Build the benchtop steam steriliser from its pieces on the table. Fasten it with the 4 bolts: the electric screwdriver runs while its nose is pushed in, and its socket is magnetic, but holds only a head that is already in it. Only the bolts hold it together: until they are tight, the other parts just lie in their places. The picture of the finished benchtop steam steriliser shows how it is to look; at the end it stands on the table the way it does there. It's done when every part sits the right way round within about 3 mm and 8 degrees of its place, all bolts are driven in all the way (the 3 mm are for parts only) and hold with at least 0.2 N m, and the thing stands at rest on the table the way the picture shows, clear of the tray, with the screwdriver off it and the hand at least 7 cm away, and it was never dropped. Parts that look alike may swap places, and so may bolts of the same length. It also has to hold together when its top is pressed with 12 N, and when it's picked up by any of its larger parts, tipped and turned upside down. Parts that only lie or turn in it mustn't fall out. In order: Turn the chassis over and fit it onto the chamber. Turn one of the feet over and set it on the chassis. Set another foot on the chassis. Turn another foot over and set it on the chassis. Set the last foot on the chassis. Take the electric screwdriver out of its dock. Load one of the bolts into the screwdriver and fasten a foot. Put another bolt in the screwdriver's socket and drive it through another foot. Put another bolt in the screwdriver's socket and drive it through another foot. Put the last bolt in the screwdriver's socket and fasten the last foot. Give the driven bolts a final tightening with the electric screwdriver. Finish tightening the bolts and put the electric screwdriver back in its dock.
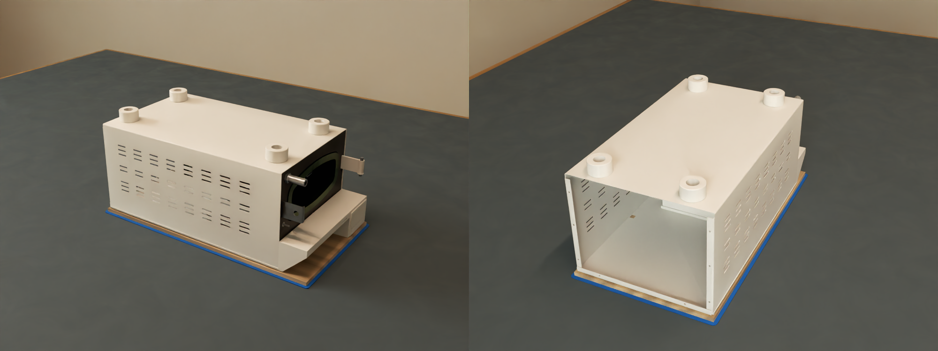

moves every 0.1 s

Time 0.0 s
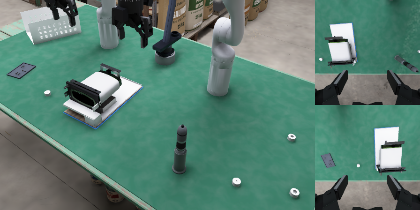C541 R408632516500600500580500440085e413538591 L476625464499600502580502440085e548537493

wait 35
R500500501500501500460
R498502505500504500460
R495504510501509500460
R490507518502516499460
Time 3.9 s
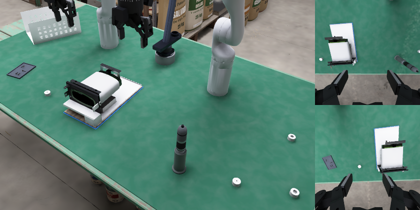C541 R407633518500600501576500435058e413537592 L476625464499600502580502440085e548537493

R487509524503522498471
R483510527505526499500
R482511527507527499500
R480512527508528499500
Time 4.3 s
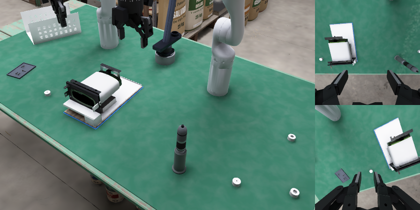C541 R402637529503600507548505413030e414536595 L476625464499600502580502440085e548537493

R480512527508527499500
R480511528509527500500
R480510528509527501500
R481510527510527502500
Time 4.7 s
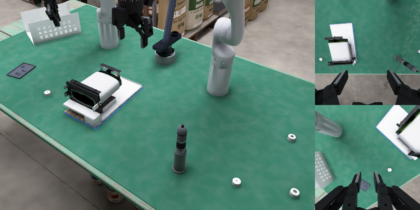C541 R394641540508598517510516402030e412537594 L476625464499600502580502440085e548537493

R481510527510527503500
R481510529510527503500
R481510529510526504500
R481510529509526505500
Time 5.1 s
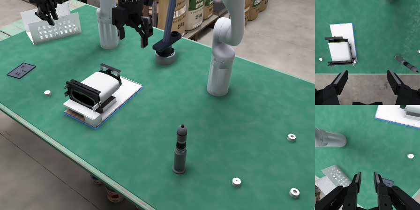C541 R387646551513595527471529409030e409538592 L476625464499600502580502440085e548537493

R481510529509526506500
R481509530509526506500
R482509530509526507500
R482508532508526508500
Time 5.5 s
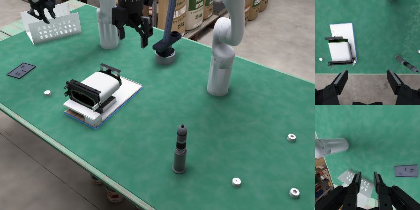C541 R380649561516593533440535428030e406539591 L476625464499600502580502440085e548537493

R483509532507526509500
R483509532506526509500
R485509533506526509500
R484508534505526510500
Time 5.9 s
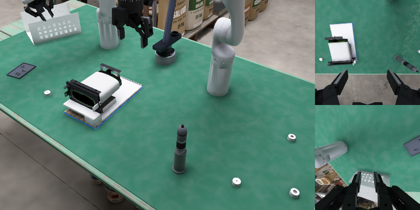C541 R372654575518592536412531465030e405539592 L476625464499600502580502440085e548537493

R484507533504526510500
R485507534503526510500
R487508535503526510500
R488507535502526510500
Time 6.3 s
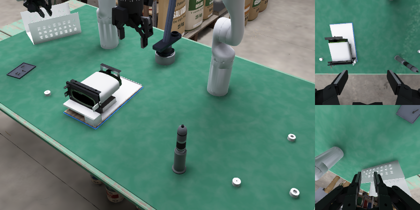C541 R365658589519592534402519504030e405538595 L476625464499600502580502440085e548537493

R488508535501526510500
R489508536500527509500
R490508536500527509500
R491509536499526509500
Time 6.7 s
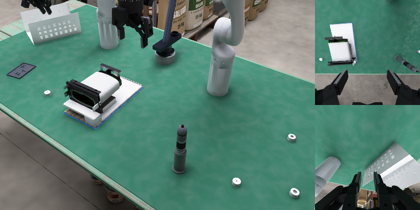C541 R360662603519594527409506542030e405538599 L476625464499600502580502440085e548537493

R491510536497526509500
R492511536496527508500
R492512533496526507500
R496514528496522505500
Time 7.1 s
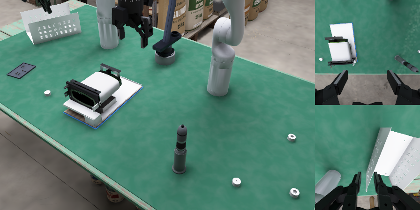C541 R355666618517597515432500573030e403538603 L476625464499600502580502440085e548537493

R499514523497518504500
R500512514498511503500
R500508506499505501500
R500504501
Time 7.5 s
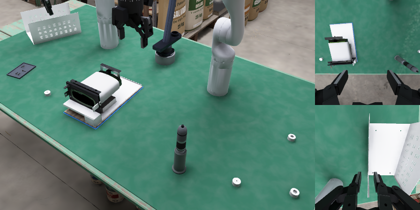C541 R354671624515598509446501584030e399539605 L476625464499600502580502440085e548537493

hold
R500500500
hold
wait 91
R501503500
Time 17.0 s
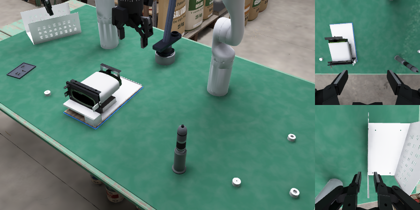C541 R354672625515598509446500584030e399539605 L476625464499600502580502440085e548537493

R502507501
R503512502500501500500
R503516503
R504519503
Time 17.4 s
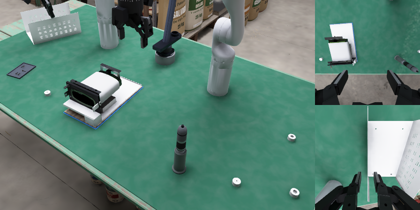C541 R355676625515598509447500585030e396540605 L476625464499600502580502440085e548537493

R503519503
R503517502
R503516502
R503514501
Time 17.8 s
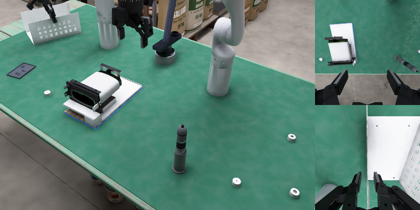C541 R356684626515598509447500585030e390542605 L476625464499600502580502440085e548537493

R503512501
R501508501
R500505501
R500502500
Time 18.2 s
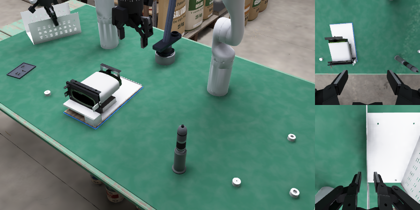C541 R357688627515598509447500585030e387543605 L476625464499600502580502440085e548537493

hold
R500499500500500501470
hold
R500500500
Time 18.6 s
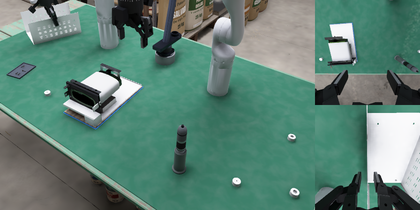C541 R357688627515599509447500585026e388543605 L476625464499600502580502440085e548537493

hold
hold
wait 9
R500500500
R499498499
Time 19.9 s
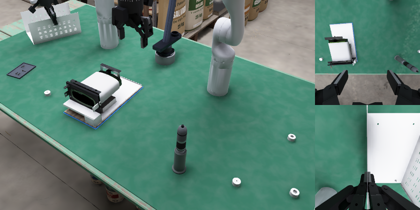C541 R357688627514599509447500585000e388543605 L476625464499600502580502440085e548537493

R499495497500502499500
R499490492500505500500
R499486486500509500500
R497483477501514501500
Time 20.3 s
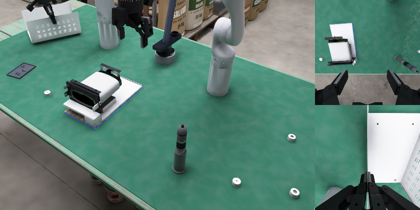C541 R357685624516598507454501589000e390542604 L476625464499600502580501440085e548537493

R497485469501519501500
R496489467501521502500
R495492468501522502500
R494493469501522501500
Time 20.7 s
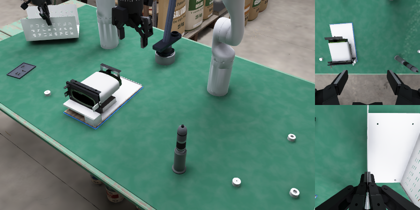C541 R354680609517599502488500599000e394541599 L476625464499600502580501440085e548537493

R495495469500522501500
R495495470500522501500
R494494471501522501500
R494495473501522501500
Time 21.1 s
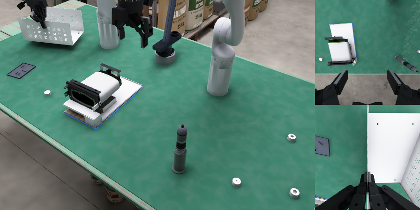C541 R352678599516599497518501598000e395542595 L476625464499600502580501440085e548537493

R496497475501522500500
R495498476501523500500
R494498477501522500500
R495498478501522500500
